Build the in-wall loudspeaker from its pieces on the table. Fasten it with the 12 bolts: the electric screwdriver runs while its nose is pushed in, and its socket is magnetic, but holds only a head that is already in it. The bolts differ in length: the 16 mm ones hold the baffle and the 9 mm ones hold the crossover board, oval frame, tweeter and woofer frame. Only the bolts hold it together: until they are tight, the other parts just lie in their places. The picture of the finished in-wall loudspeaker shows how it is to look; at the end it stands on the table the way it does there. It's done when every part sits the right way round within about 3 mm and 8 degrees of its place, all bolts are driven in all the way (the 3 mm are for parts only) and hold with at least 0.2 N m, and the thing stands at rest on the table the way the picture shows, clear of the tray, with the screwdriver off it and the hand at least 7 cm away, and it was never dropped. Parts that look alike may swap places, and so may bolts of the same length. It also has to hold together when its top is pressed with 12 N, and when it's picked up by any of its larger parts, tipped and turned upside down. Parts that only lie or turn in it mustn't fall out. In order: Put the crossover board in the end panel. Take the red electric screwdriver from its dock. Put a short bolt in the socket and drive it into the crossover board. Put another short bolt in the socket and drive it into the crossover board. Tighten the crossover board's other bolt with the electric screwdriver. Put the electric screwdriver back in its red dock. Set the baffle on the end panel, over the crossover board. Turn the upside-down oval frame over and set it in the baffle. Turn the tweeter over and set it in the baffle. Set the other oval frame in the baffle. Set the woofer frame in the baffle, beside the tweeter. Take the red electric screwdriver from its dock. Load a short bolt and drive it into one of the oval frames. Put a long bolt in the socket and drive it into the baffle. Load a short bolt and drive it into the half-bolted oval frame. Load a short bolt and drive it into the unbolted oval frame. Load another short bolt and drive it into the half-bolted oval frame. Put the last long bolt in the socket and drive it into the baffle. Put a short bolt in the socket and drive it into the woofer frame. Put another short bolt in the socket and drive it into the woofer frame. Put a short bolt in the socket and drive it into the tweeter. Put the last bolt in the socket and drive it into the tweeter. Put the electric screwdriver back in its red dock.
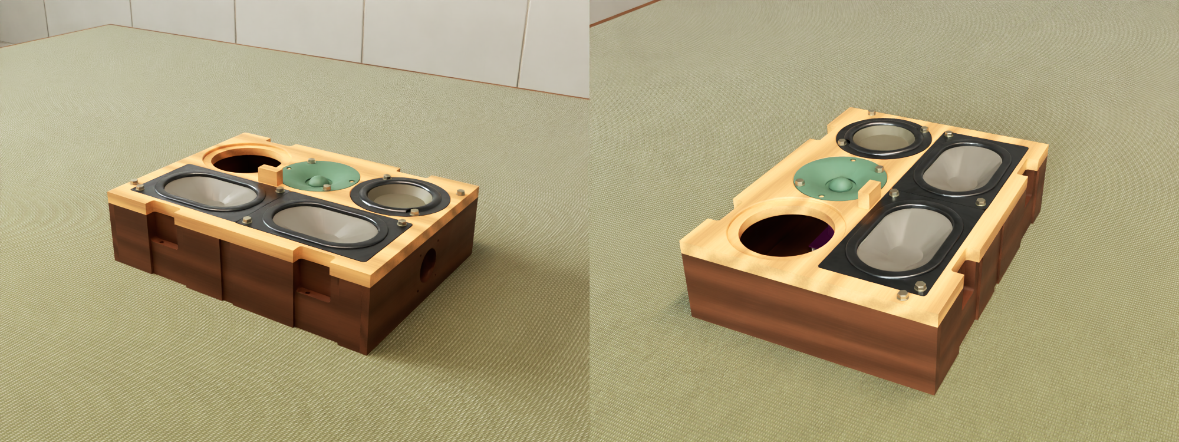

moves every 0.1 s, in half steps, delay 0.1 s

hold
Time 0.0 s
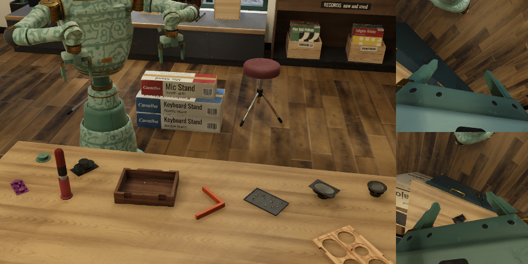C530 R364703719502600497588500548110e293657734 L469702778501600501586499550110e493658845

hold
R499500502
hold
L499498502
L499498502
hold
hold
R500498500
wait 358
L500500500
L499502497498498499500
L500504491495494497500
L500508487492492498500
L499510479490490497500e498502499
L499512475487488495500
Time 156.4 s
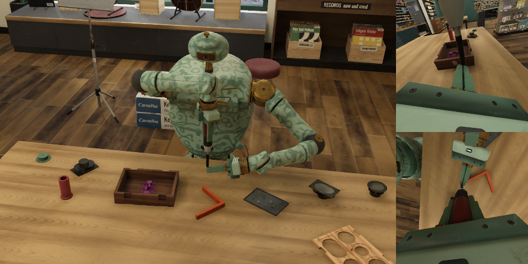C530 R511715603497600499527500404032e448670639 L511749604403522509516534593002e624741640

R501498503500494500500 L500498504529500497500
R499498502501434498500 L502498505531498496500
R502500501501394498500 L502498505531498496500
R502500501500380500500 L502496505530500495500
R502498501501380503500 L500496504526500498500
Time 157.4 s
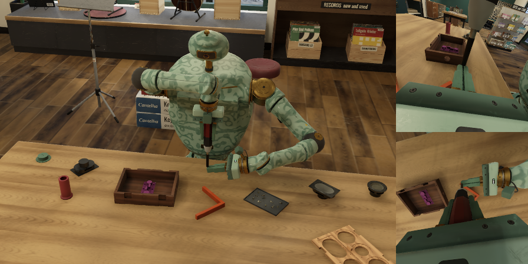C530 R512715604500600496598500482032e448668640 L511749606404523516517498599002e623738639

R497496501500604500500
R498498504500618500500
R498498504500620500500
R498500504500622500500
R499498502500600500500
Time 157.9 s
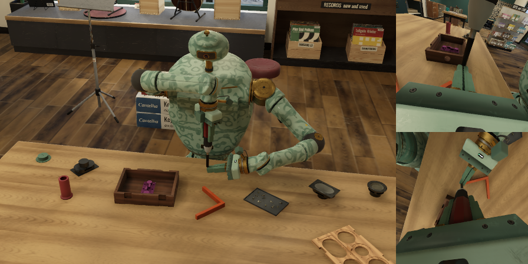C530 R511715603497600499537500407032e448670639 L511749606404523516516498599002e623738638

R499498502500554500500
hold
hold
hold
hold
R501498503498500499490
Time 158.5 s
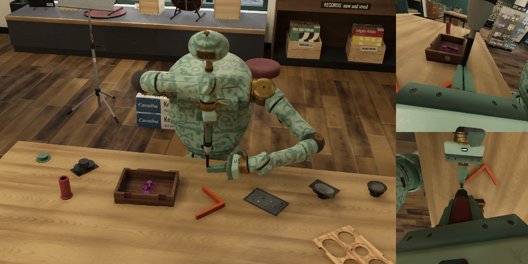C530 R511715603497600500514500401032e448670639 L511749606404523516516498599002e623738638

R501496503
R499492502
hold
hold
hold
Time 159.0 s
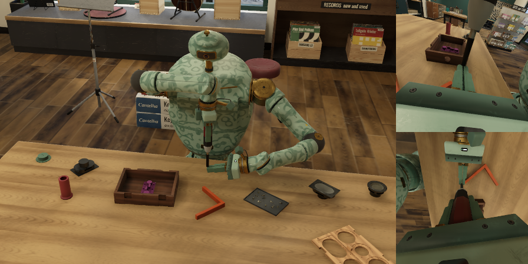C530 R510715603497600500514500401032e448670639 L511748606404523516516499599002e623738638

hold
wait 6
L499500502500500500514
L499500502500500500509
hold
hold
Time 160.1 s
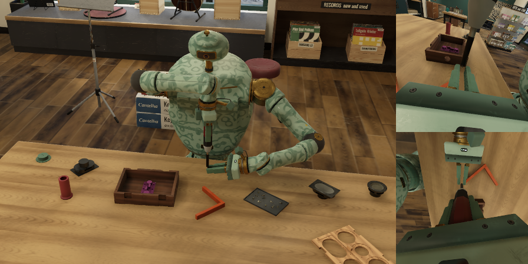C530 R510715603497600499514500401032e448670639 L511749606404523516516498599010e623739639

hold
hold
hold
hold
hold
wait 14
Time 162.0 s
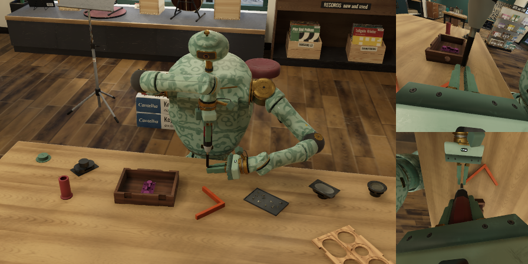C530 R510715603497600499514500401032e448670639 L511749606404523516516498599011e623738639

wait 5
R501496503 L502500501500500500497
R501492503
R499488502 L504498500501500498497
R490486502500506500500 L506498501
R474486502499514502500 L503500499498500495500
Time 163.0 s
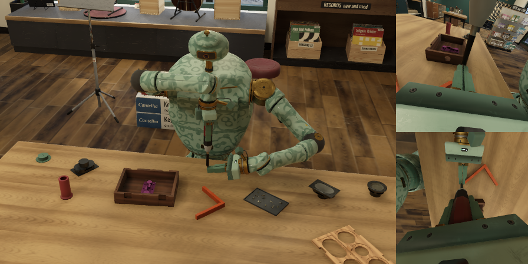C530 R511714603498600499514499401032e447669639 L512748605404523516516498599001e623738639

R448492505501530503500 L486502497498500486500
R425502506499542502500 L463502497497498476509
R407512506500554500500 L437506497497498467500
R399518509500558500500 L422506494496496460497
R395520511502560501500 L418504494493494456497
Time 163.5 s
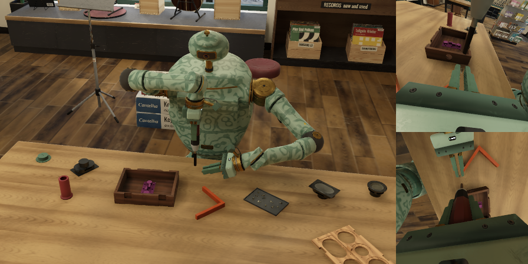C530 R496714604497600499485499401032e434670642 L505750605409538515516497599010e618733631

R513494500500492500500 L510498503500500504497
hold
L546500501502500517500
hold
hold
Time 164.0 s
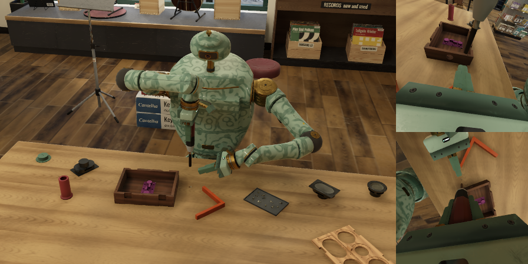C530 R494715604496600500477499403032e432670642 L503750604411543515515497599000e616730628

hold
L506498501500500500510
R491496504500506500500 L493498501499500497500
R474500507501512498500 L479500501497500492500
R449506507501528498500 L459502501497498480497
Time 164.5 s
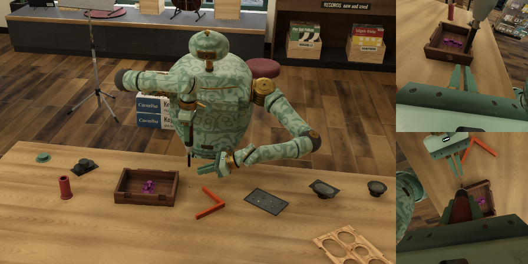C530 R491715604497600500476499403032e430670643 L501750604411544515515497599010e615730628

R418516510501546498500 L438502498494496468500
R396520510500556500500 L423502496493494461497
R391520511500560500500 L424504495492494458500
R405516510500556500500 L437504495494494463500
R420514506500548500500 L453504496496496473500
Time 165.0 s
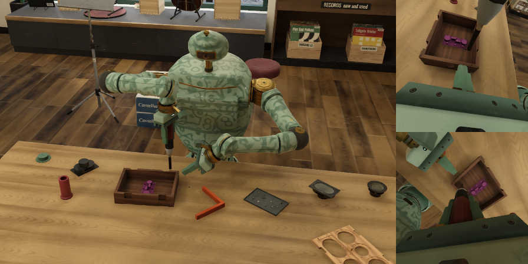C530 R470720606498600501440500420032e413675650 L485752603426566510511497599000e597719616

R444512505501534503500 L471504499498498483500
R470508505501518503500 L486506502497498492500
R491502504499508502500
L501502503
L502502501500500500500
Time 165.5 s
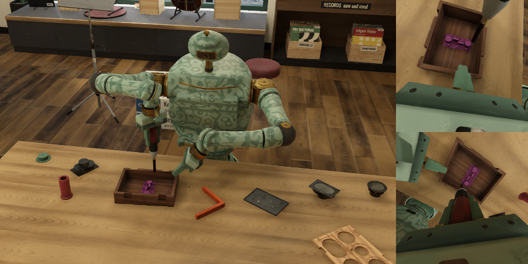C530 R457723608498600502421499439032e404679655 L478753603436576507508498600000e585713612

hold
hold
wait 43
R499498502
R499504506
R500512509
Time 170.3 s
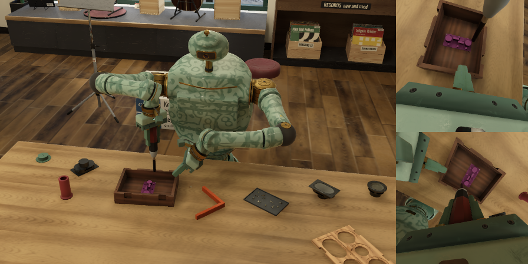C530 R457723608498600501421499439032e404679655 L478754603436576507508498600000e585713612

R500528509
R501542507
R502542505503500499500
R501530503
R502514501500500500500
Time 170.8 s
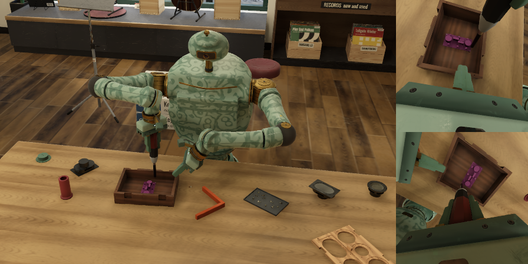C530 R457733609498600502421500439032e402684655 L478754603436576507508498600000e585713612

hold
hold
hold
R499496502
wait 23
R500500500
R499506502
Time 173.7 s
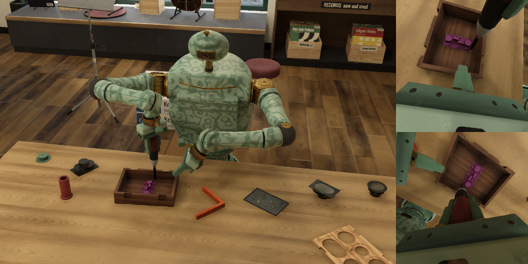C530 R457734609498600502421500439032e402685655 L478754603436576507508498600000e585713612

R499508502
R499508502
R502504501
hold
hold
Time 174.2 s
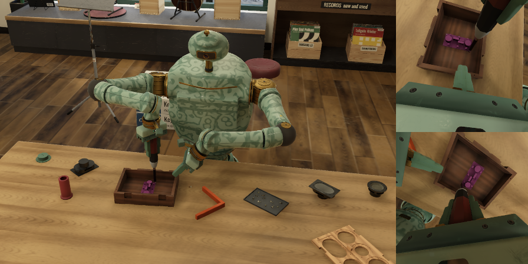C530 R457737609498600502421500439032e401686655 L478754603436576507508498600000e585713612

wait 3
R499498502
hold
R499500502499500502500
R499502502
R499502502
R497500505
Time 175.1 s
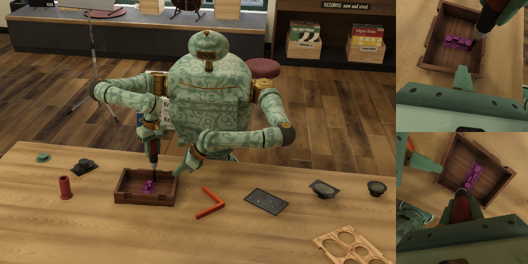C530 R456737609497600502421499439032e401687655 L478754603436576507508498600000e585713612

hold
R501496498
R505496494
R505498503
R501498512
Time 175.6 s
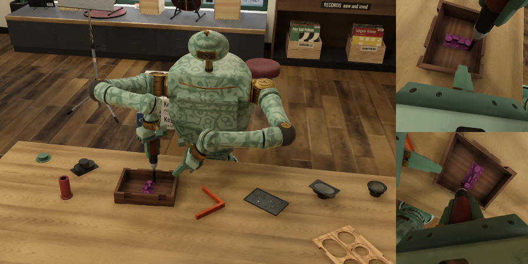C530 R456738608497600502421499439032e401687654 L478754603436576507508498600000e585713612

R496496503
R497496492
R500496496
R502498505
R501496507
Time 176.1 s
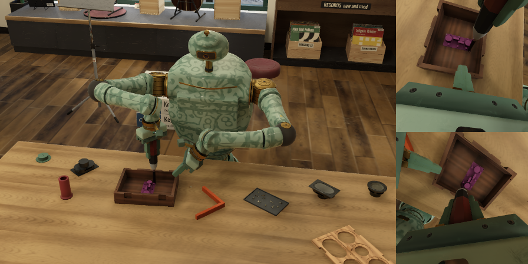C530 R456738608497600502421499439032e401687655 L478754603436576507508498600000e585713612

hold
hold
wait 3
R504496500
R507498499
R501498503
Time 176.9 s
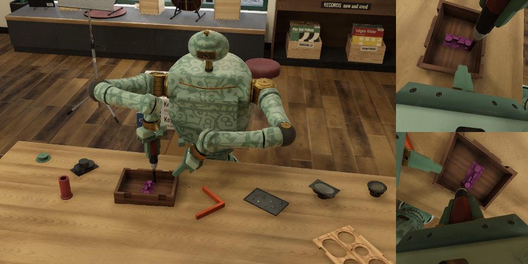C530 R457738609497600502421499439032e401687655 L478754603436576507508498600000e585713612

R492496507
R494494504
R503496495
R505498498
R500498509
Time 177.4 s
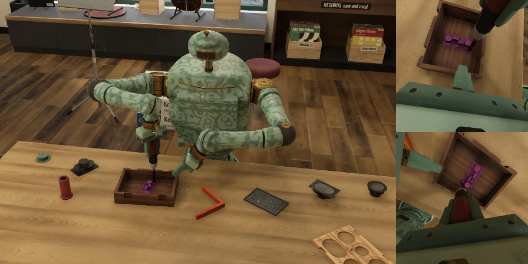C530 R456738609498600502421499439032e401687655 L478754603436576507508498600000e585713612

R497496510
R500496500
hold
R501496498
hold
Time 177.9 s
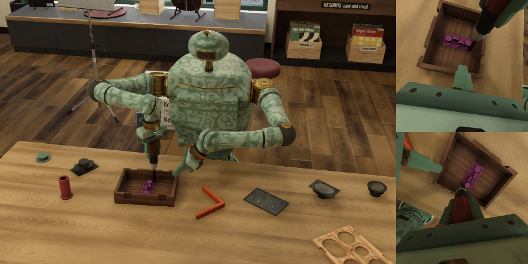C530 R456738609497600502421499439032e401687655 L478754603436576507508498600000e585713612

hold
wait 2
R502498501
R506498501
hold
R495496504
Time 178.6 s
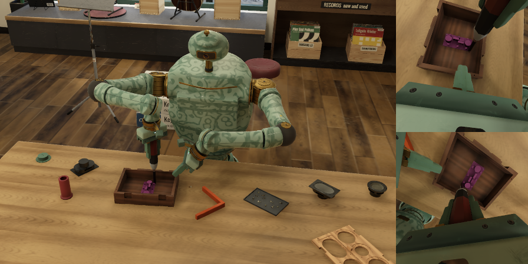C530 R457738609497600502421499439032e401687654 L478754603436576507508498600000e585713612

R491496504
R501496498
hold
R502496505
R495496511
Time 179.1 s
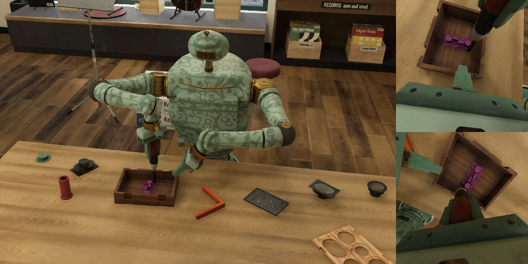C530 R457738608497600502421499439032e401687655 L478754603436576507508498600000e585713612

R497494505
R502496496
hold
hold
hold
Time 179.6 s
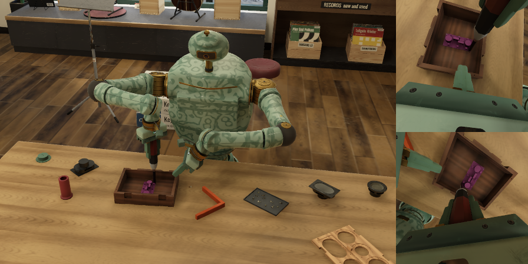C530 R456738609497600502421499439032e401687655 L478754603436576507508498600000e585713612

hold
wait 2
R505496503
hold
R499498502
R492498503
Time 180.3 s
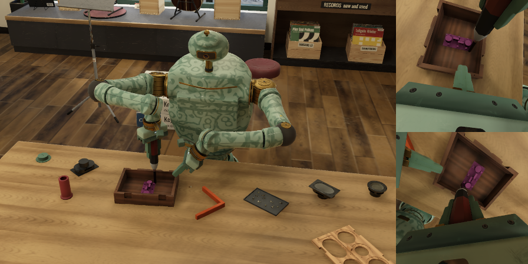C530 R457738609497600502421499439032e401687655 L478754603436576507508498600000e585713612

R498498499
R508498497
R506498501
R495498509
R495498506
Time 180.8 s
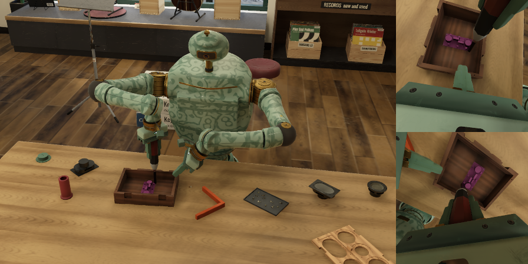C530 R457738609497600502421499439032e402687654 L478754603436576507508498600000e585713612

R500498500
hold
hold
hold
hold
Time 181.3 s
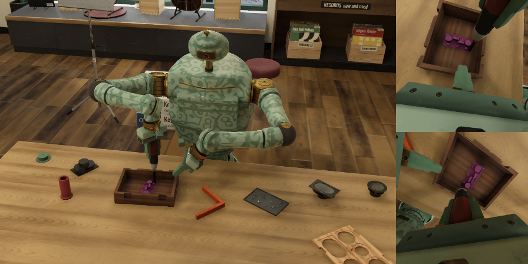C530 R456738609498600502421499439032e401687655 L478754603436576507508498600000e585713612

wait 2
R502502501 L499500502
R502510501 L498502504
R502514501 L497508505
L495512506
R500508500 L495512506
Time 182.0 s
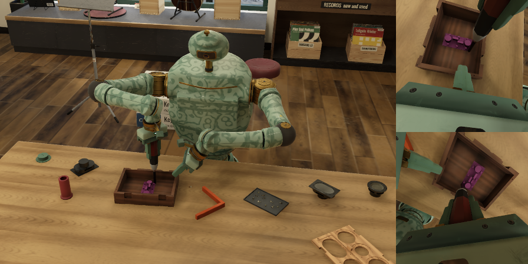C530 R457739609497600502421499439032e401688654 L478755604436576507508498600000e584714612

L495508504501500498500
L498506504
L499504502
L501506503
R499506502 L502506501
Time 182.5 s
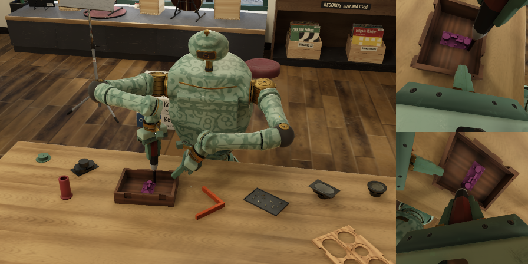C530 R457740609497600502421499439032e401688654 L477757604436577507508498600000e584715612

R499504502
R498502499 L500502500
R500500500
hold
hold
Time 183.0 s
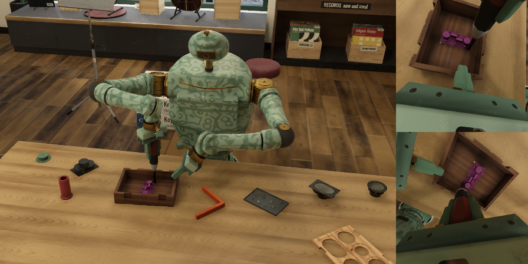C530 R457739609497600502421499439032e401688654 L477758605436577507508498600000e584715613

hold
R498504499
hold
R499502502
R499492502
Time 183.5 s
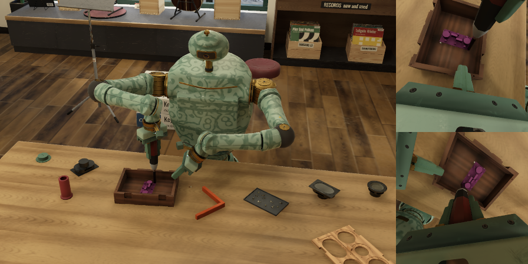C530 R457739609497600502421499439032e401688655 L477758605436577507508498600000e584715613

R500484500
R500488500
R499494502
R497500505
R497500505
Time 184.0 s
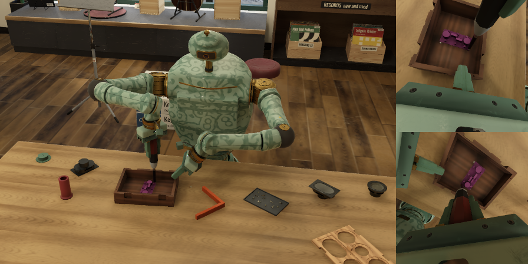C530 R456737609497600502421499439032e401687655 L477758605436577507509498600000e584715613

R501498498
R505498491
R504498497
R500498509
R497496505
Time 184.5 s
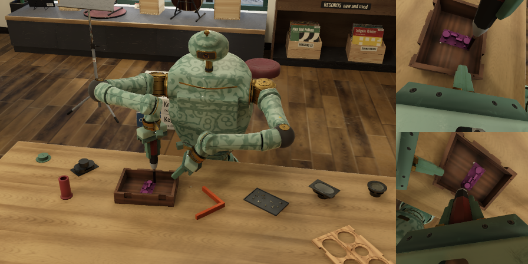C530 R457738609497600502421499439032e401687655 L477758605436577507509498600000e584715613

R496496494
R499498493
R501498503
hold
hold
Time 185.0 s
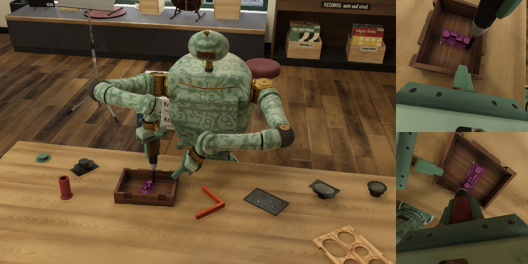C530 R456738609497600502421499439032e401687655 L477758605436577507509498600000e584715613

R502496501
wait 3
R504498502
R506500501
R502500501
R492498503
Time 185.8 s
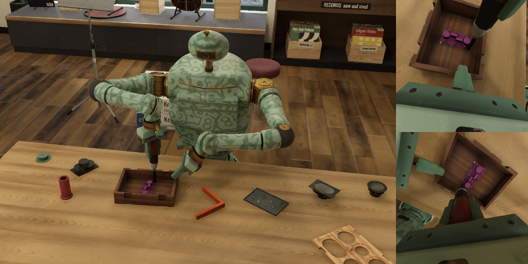C530 R457738609497600502421499439032e401687654 L477758605436577507509498600000e584715613

R493496501
R504496497
R507496499
R499498506
hold
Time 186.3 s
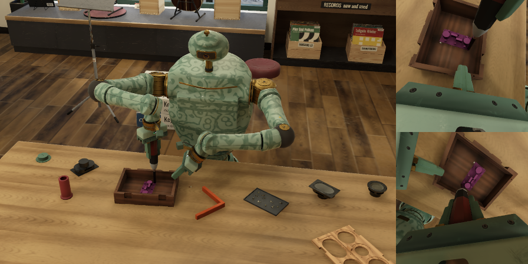C530 R457738609497600502421499439032e401687655 L477758605436577507509498600000e584715613

R499496502
R502496496
hold
hold
hold
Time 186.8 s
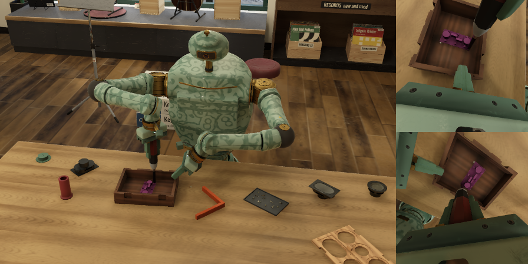C530 R456738609497600502421499439032e401687655 L477758605436577507509498600000e584715613

R502496501
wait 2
R505498503
hold
R496498503
R490496502
R498496499
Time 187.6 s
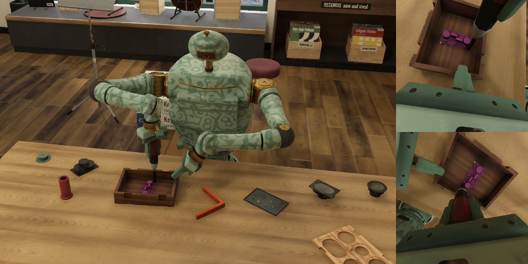C530 R456738609497600502421499439032e401687655 L477758605436577507509498600000e584715613

R507498499
R503498504
R495498506
hold
R501496498
